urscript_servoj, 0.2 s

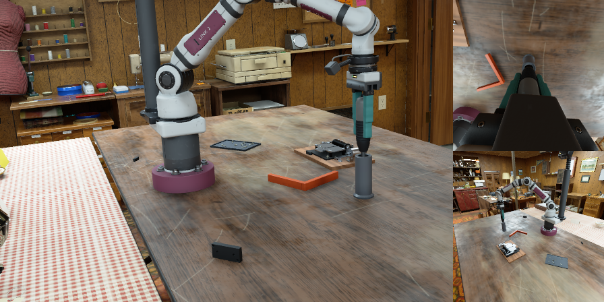R joints 42 41 75 -22 76 -61, 359 -322 159, -1 0 -100, -3 -100 0, 33. Camera -315 -1402 450, 29 92 -25, 95 -32 -7
servoj([0.7256, 0.7143, 1.3067, -0.3862, 1.3324, -1.0693])
rq_move(151)

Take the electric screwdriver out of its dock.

servoj([0.7240, 0.6897, 1.2527, -0.4212, 1.4303, -1.1042])
rq_move(182)
